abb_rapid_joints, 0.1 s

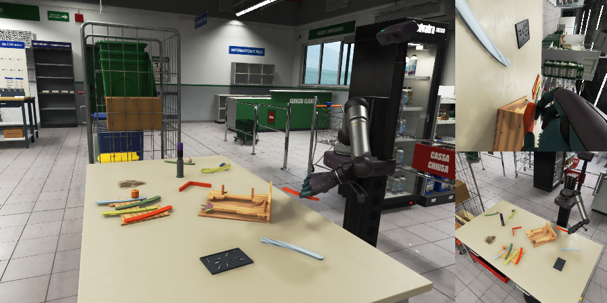R joints -52 62 4 60 -67 76 57, 558 360 145, 13 -76 -64, 99 15 1, 11, tips 16 29 107, 18 64 107, 6 45 63, -10 43 56, -22 41 51. Torso joints 655. Base. Camera 1251 1342 573, -34 -91 -22, -94 34 3
MoveAbsJ [-51.6,62.1,4.2,60.0,-67.2,76.0,56.5], vmax, fine, tool0;
g_MoveTo 10.8;
Set_thumb [16.3,28.9,106.6];
Set_index [17.9,64.4,107.0];
Set_middle [6.3,45.0,62.9];
Set_ring [-10.1,42.6,55.7];
Set_little [-21.9,41.5,51.0];
Set_torso [654.9];
Set_base [0.0,0.0,0.0];

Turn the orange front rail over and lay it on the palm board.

MoveAbsJ [-51.6,62.2,4.2,59.9,-67.3,76.1,56.5], vmax, fine, tool0;
g_MoveTo 0.0;
Set_thumb [16.4,38.8,101.6];
Set_index [19.8,54.5,102.6];
Set_middle [6.3,45.1,62.9];
Set_ring [-10.3,42.8,55.3];
Set_little [-21.5,41.4,51.3];
Set_base [0.0,-17.4,0.0];
